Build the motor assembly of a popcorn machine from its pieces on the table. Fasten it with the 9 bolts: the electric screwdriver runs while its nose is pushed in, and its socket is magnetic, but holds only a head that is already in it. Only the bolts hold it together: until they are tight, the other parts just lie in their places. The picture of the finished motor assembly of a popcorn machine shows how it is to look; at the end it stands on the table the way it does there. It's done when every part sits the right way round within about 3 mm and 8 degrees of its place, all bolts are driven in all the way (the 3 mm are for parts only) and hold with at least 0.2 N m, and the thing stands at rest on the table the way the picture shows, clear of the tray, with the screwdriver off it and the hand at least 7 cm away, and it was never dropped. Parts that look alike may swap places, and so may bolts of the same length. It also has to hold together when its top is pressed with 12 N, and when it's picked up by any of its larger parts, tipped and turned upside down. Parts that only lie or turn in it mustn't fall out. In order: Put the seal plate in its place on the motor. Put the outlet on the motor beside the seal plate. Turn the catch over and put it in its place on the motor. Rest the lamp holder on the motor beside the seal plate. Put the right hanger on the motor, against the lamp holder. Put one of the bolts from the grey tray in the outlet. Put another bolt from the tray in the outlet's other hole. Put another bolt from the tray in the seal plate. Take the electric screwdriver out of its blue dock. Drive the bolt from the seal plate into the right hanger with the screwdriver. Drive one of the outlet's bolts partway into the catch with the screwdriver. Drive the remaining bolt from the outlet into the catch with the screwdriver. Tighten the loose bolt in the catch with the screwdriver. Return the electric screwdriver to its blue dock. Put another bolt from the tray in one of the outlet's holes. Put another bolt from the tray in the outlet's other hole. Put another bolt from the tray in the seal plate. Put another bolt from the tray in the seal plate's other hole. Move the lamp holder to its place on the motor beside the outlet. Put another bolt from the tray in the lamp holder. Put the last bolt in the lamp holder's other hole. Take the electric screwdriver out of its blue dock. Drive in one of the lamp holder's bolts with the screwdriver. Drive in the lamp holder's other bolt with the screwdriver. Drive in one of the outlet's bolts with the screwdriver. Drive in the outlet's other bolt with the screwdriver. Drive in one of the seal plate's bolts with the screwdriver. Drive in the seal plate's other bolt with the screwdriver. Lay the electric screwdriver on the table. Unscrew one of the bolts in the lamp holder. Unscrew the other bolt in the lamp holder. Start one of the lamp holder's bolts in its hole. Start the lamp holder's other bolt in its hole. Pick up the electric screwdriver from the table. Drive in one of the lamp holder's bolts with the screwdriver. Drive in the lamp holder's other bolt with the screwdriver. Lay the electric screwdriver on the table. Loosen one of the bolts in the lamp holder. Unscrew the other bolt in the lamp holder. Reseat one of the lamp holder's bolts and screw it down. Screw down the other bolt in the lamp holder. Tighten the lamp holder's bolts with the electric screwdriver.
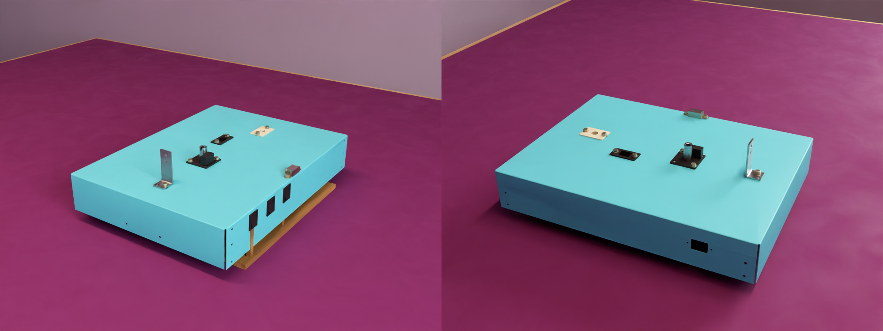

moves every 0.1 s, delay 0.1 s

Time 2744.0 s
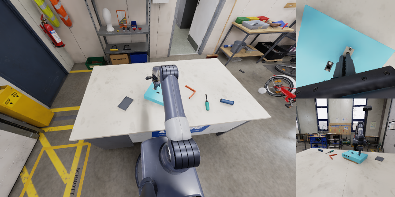C554 R513695423500600500471500596005e521588354 E494554

hold
R500500499500490500500
R500500499500470500500
R501500499501455500500
R501500499500451500500
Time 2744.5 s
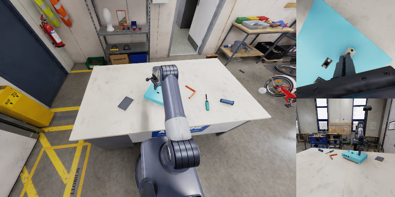C554 R513695423499600500437500577005e521588354 E494554

R501500499500450500500
R501500499500450500500
R501500499500450500500
R501500499500449500500
R501500499500450500500
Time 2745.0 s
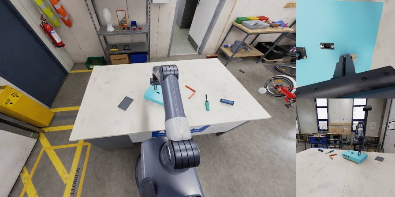C554 R513695423499600500400499494005e521588354 E494554

R501500499500450499500
R501500499500450499500
R501500499500450500500
R501500499500450500500
R502500499500450500500
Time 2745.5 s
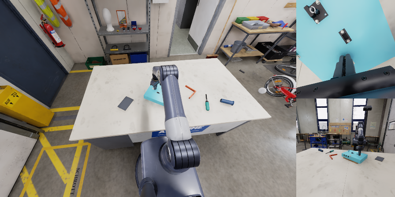C554 R513695423499600499440498420005e521588354 E494554

R502500499500450499500
R502500499500451499500
R502500499500451500500
R503500499500450500500
R503500499501450500500
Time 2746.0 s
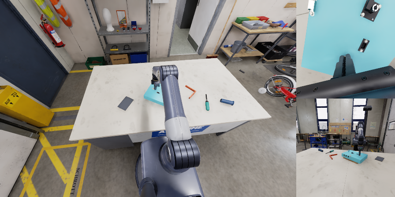C554 R513695423499600498538499408005e521588354 E494554

R502500499501450499500
R502501499500451499500
R502501499500450499500
R502501499500459500500
R502501499500479500500
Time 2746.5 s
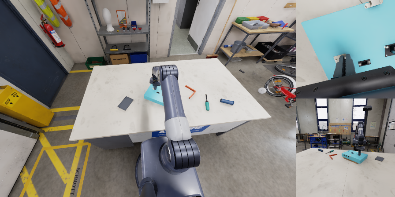C554 R513695423500600499596500473005e521588354 E494554

hold
hold
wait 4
R502501499500501499514
R502501499500501499507
hold
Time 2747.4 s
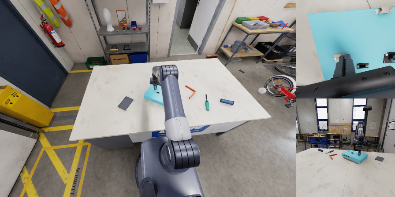C554 R513695423500600499598499478008e521588354 E494554

hold
R500500499500512500500
R500500499500532500500
R500500500500545500500
R501500501501550500500
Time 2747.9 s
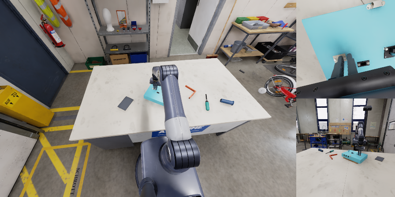C554 R513695423500600499586499449012e521588354 E494554

R501500501501551500500
R502499500500551500500
R501500499500550500500
R500500499500549500500
R500500499500550500500
